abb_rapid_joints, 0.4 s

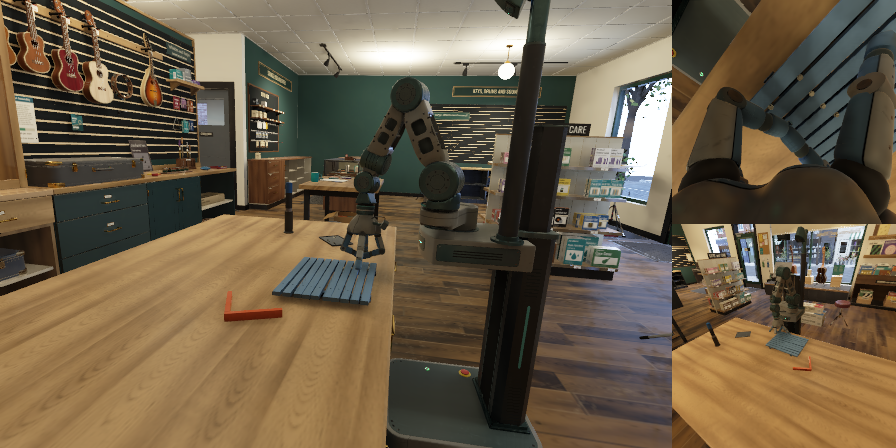R joints -62 82 18 145 -8 20 -16, 360 111 31, 0 13 -99, 100 -2 0, 0, tips 0 -6 127, 119 0 143, 0 7 127, -119 0 143. Torso joints 562. Base. Camera 289 1224 398, 14 -97 -21, -99 -15 4
MoveAbsJ [-62.3,82.2,17.9,144.7,-7.5,19.6,-16.3], vmax, fine, tool0;
g_MoveTo 0.0;
Set_thumb [0.0,-6.3,127.0];
Set_index [118.8,0.0,142.8];
Set_middle [0.0,7.1,126.9];
Set_ring [-119.0,0.0,142.7];
Set_torso [562.4];
Set_base [0.0,0.0,0.0];

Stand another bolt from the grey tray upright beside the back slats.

MoveAbsJ [-65.8,86.2,23.0,141.5,-7.4,17.8,-16.6], vmax, fine, tool0;
Set_thumb [0.0,-6.0,125.8];
Set_index [119.1,0.0,142.5];
Set_middle [0.0,7.0,125.9];
Set_ring [-118.5,0.0,142.6];
Set_torso [564.3];
